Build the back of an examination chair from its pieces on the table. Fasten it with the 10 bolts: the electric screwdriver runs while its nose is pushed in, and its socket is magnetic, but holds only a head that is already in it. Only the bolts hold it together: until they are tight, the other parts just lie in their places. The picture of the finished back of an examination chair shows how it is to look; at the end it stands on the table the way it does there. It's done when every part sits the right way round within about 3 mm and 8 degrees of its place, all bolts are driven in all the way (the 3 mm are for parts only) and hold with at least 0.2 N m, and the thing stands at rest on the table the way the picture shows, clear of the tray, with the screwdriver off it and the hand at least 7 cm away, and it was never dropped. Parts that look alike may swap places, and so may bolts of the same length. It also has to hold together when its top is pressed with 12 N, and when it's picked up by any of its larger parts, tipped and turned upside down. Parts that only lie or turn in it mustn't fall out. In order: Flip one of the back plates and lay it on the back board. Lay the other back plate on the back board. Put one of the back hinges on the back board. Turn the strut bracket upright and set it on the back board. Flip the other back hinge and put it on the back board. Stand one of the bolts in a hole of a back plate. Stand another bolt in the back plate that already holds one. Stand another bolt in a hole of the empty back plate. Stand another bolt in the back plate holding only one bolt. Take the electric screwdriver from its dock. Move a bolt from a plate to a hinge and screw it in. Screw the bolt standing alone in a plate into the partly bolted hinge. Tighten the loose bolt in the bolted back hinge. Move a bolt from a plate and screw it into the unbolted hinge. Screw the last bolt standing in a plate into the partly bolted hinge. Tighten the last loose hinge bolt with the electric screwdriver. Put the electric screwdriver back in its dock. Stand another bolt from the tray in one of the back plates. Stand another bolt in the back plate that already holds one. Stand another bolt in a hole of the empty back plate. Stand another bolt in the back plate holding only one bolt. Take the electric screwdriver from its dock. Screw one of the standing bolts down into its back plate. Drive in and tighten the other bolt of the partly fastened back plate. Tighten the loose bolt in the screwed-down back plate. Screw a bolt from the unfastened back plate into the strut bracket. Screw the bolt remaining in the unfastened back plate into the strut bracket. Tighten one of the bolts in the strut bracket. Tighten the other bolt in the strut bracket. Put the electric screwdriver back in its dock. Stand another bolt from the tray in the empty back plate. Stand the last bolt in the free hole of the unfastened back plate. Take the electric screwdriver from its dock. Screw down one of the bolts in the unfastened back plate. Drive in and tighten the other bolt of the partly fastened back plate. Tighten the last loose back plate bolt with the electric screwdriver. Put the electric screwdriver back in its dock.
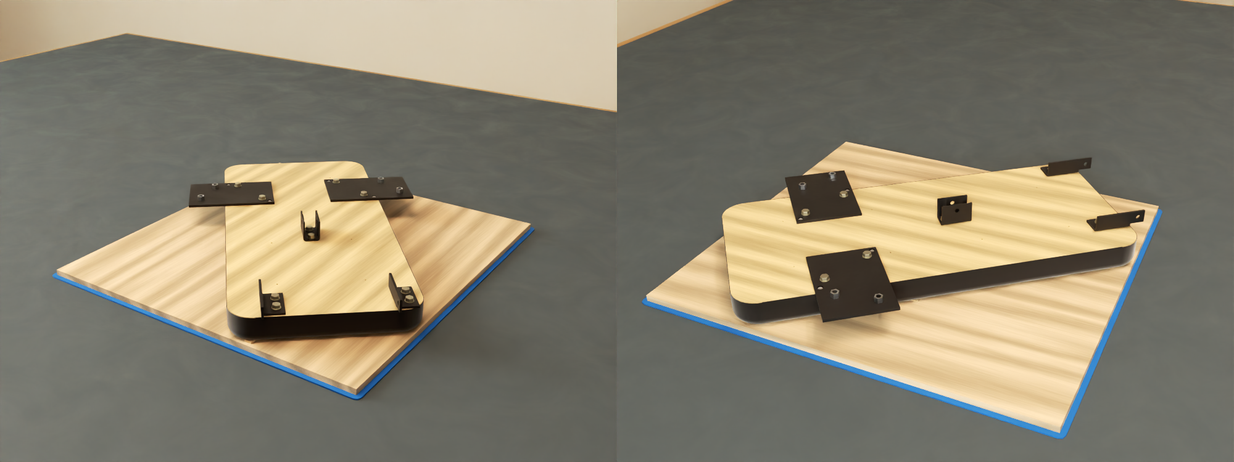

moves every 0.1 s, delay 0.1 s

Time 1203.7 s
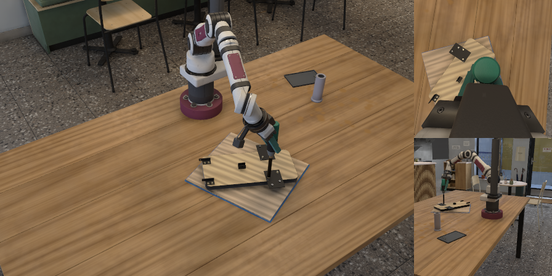C541 R550720495541587527558498419030

hold
hold
hold
hold
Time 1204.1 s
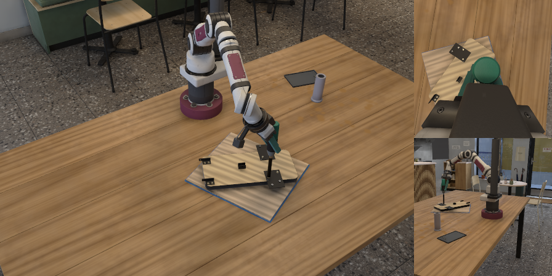C541 R550720495541587527558498419030

hold
R500501500
R500502500
R500504500
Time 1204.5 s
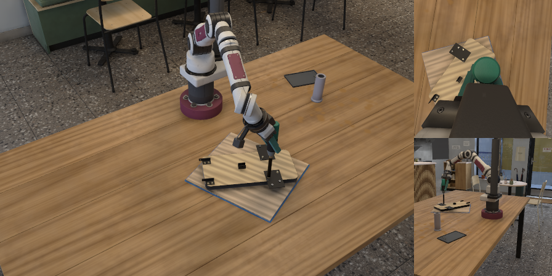C541 R551720495541587527558498419030

R500505500
R501504500
hold
hold
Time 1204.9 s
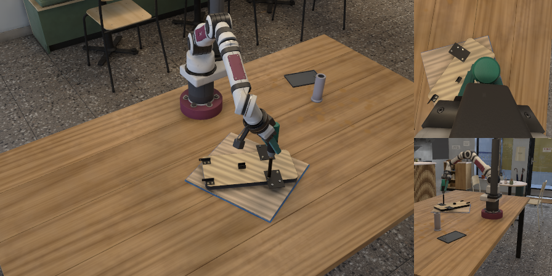C541 R551721495541587527558498419030

R500503502
R501504502
hold
hold
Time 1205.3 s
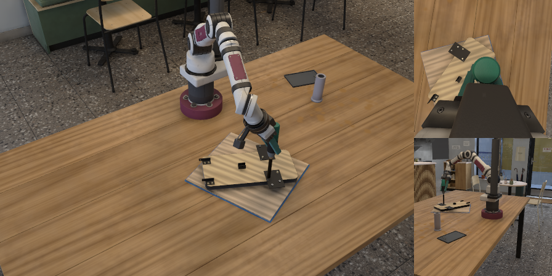C541 R551721495540588527559498419030

R500503501
hold
hold
hold
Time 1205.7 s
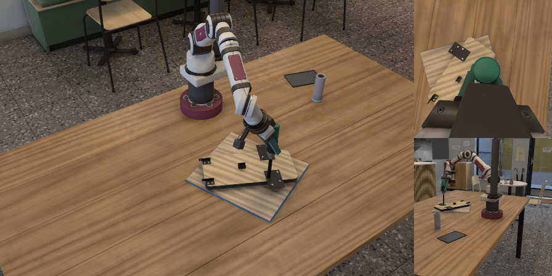C541 R551721495540587527559498419030

hold
hold
hold
hold
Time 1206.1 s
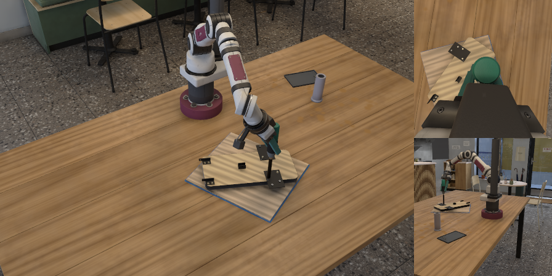C541 R551721495540587527559498419030

hold
hold
hold
hold
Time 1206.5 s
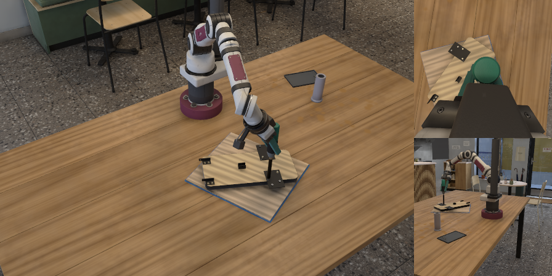C541 R551721495540587527559498419030

hold
hold
hold
hold
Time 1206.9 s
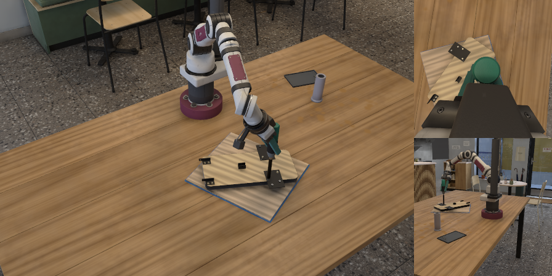C541 R551721495540587527559498419030

R501501502
R501499502
R501498501
hold
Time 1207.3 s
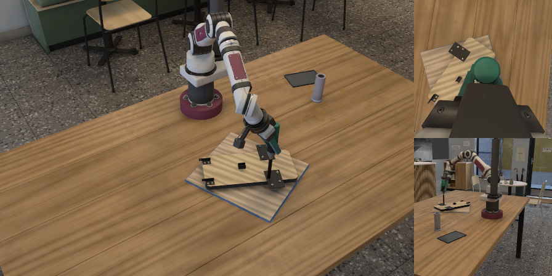C541 R551721495540588527559498419030

R501500501
R501503501
R501504501
R500504501
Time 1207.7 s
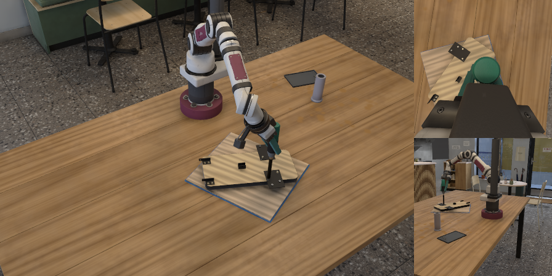C541 R551721495540588527559498419030

hold
hold
hold
hold
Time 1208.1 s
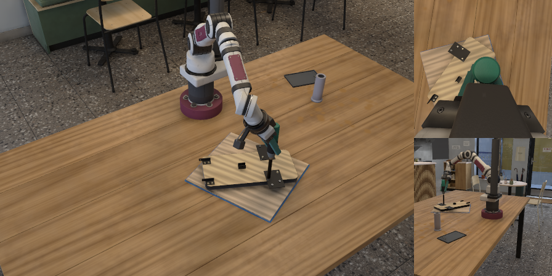C541 R551722495540588527559498419030

hold
hold
hold
hold
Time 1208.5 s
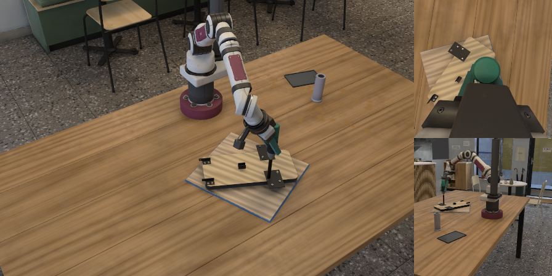C541 R551722495540588527559498419030

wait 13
R500499501
R500494501
R499489504
R499482509
R497482520
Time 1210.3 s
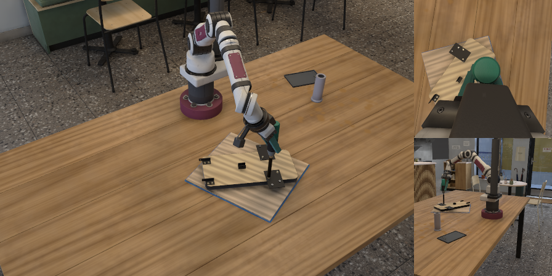C541 R551719496540587527558498419030

R496485532
R496488538
R497491538
R497497531
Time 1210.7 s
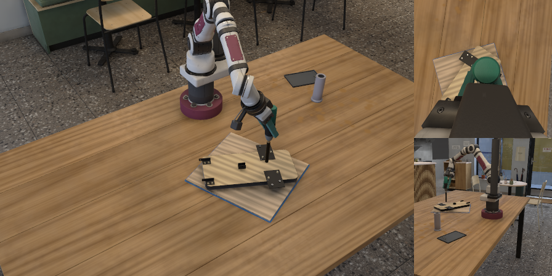C541 R549713508541587526558498419030

R496503523
R497506514
R499506506
R499504501
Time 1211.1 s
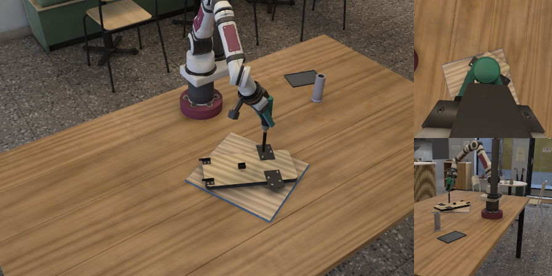C541 R548714519541587527558498419030

hold
R500500500
hold
hold
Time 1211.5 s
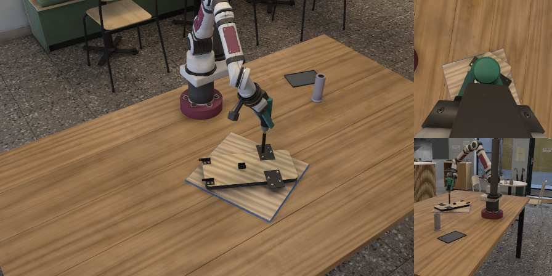C541 R548715519540587528559499419030

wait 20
R500501499
R501503498
R501504498
R501506500
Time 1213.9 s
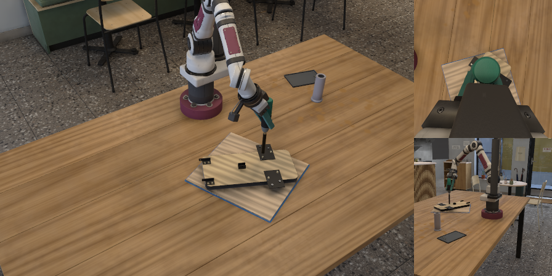C541 R548716519540587528559498419030

R500507500
R500506500
R500504500
R500503500
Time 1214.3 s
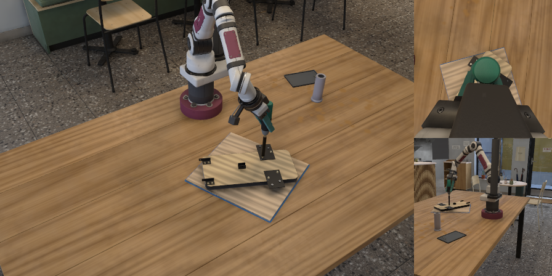C541 R548719519540587528559499419030

R500502500
R500502500
hold
R501502500
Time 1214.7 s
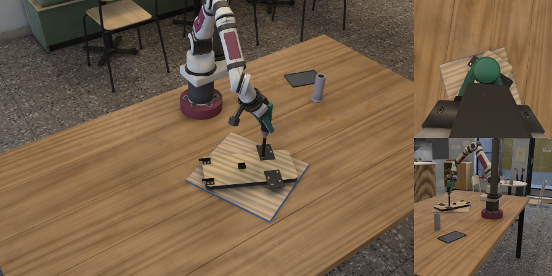C541 R548720519540587528559499419030

hold
R500501498
R498501498
R496501499
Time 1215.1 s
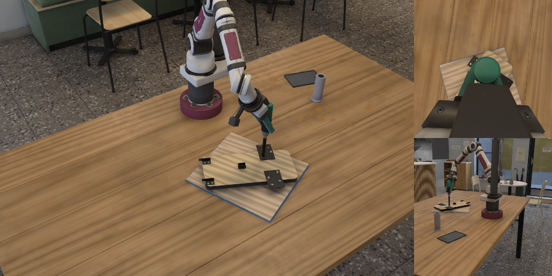C541 R548720518540587528559499419030

R496502502
R498502504
R500501504
R502501503
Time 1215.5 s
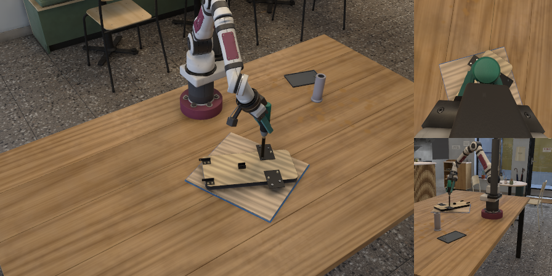C541 R547720519541587527558498419030

R503501502
R504501500
R502501499
R500501499
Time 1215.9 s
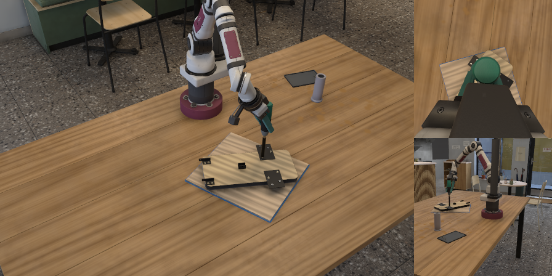C541 R548720519539588527559499419030

R499501499
hold
hold
hold
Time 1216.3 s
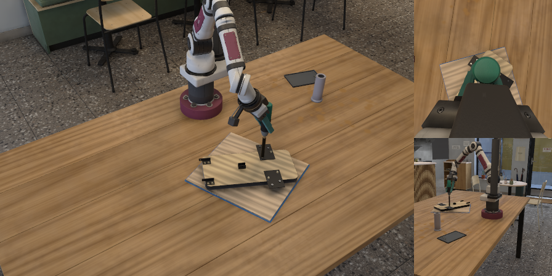C541 R548720519540587528559499419030

hold
hold
hold
R500501499
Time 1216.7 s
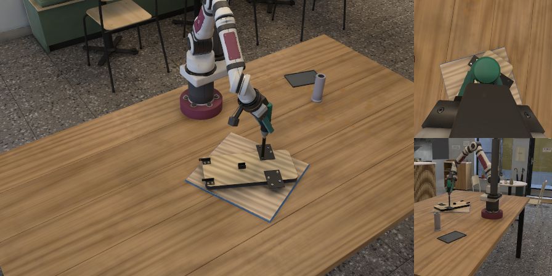C541 R548720519540587528559499419030

R500501498
R500500498
R500500498
R500500499
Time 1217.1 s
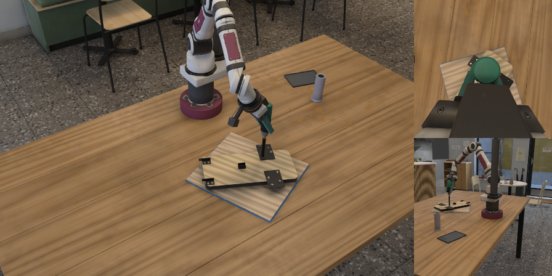C541 R548720518540587528559499419030

R499500501
R500500502
R502500500
R503500500
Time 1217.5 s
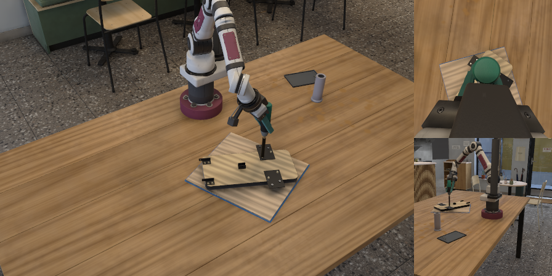C541 R548720519541587527558498419030

R501500501
R499501501
hold
R499501499
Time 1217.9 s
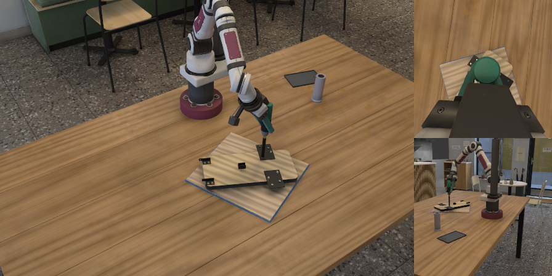C541 R548720519540588527558498419030

R500499499
hold
hold
hold
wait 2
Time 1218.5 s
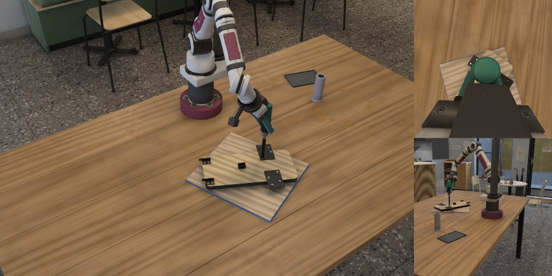C541 R548720519540587528559499419030

R500499500
R500495500
R499491500
R500488500
R501487500
R500489500
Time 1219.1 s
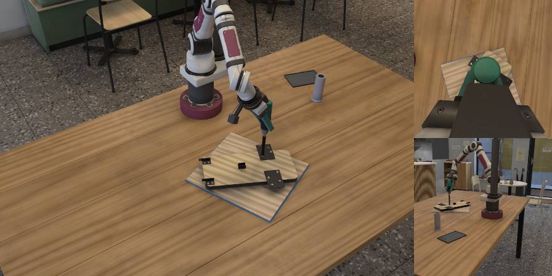C541 R548717519540587527558498419030

R500492500
R500496500
hold
hold
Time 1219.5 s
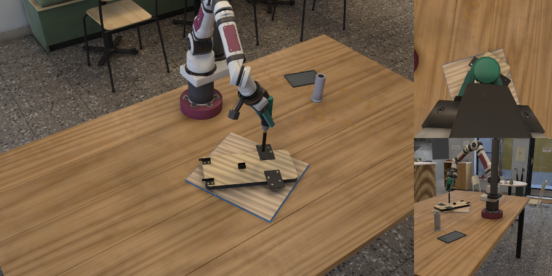C541 R548714519540587528559498419030

hold
hold
hold
hold
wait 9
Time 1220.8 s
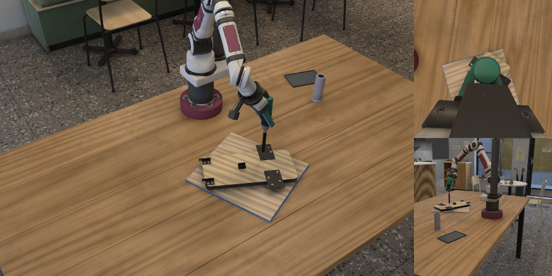C541 R548714519540587528559498419030

hold
R500497500
R500493500
R499487498500501501500
R497480496500503502500
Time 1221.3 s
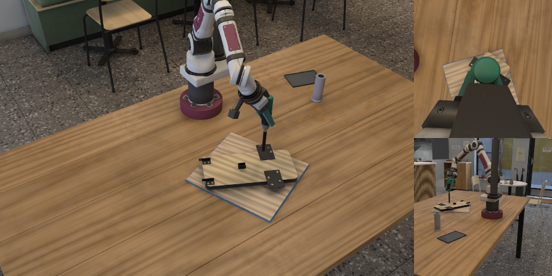C541 R548712519540587527558498419030

R494476493499506503500
R490477489499510505500
R488483486499513506500
R487494485498514506500
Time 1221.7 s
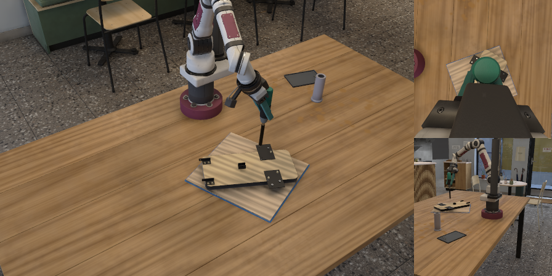C541 R545703516538590523550500414030

R487507485497514506500
R489521486498513505500
R491528488498511504500
R494528494498508503500
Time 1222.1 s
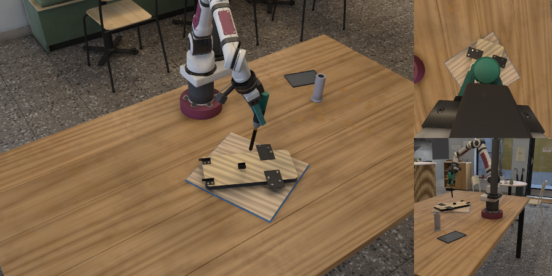C541 R539706509534593513531501405030

R496523498499504502500
R498515499499502501500
R499509499
R500504500
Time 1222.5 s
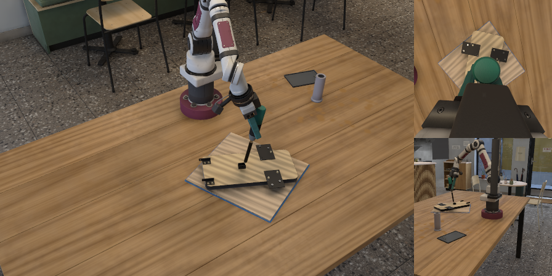C541 R537716508532594508524500403030

hold
hold
hold
hold
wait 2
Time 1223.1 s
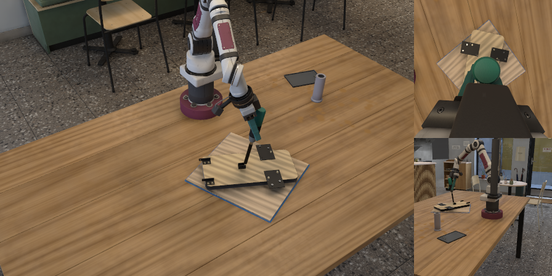C541 R537717508532594508523500403030

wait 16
R500500500
R499501501
R499502501
R499502500
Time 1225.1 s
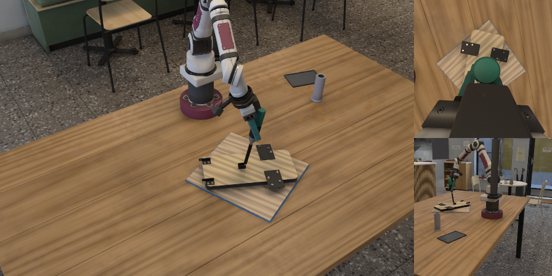C541 R537717508532594508524500403030

R499502500
hold
R500502500
R500502500
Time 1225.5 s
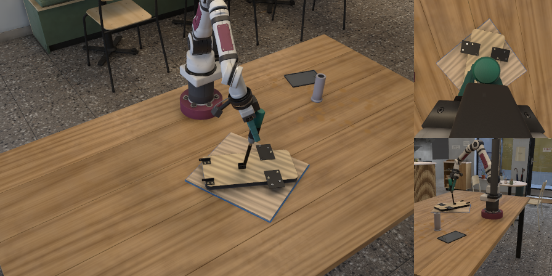C541 R537718508532594508523500403030

R500502500
R500503500
hold
R499502500501500499500
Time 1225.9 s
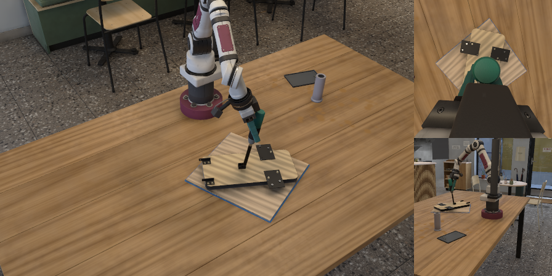C541 R537719508532594508523500403030

R497502500501500497500
R496501500501500495500
R494500500501500494500
R492501500502500493500
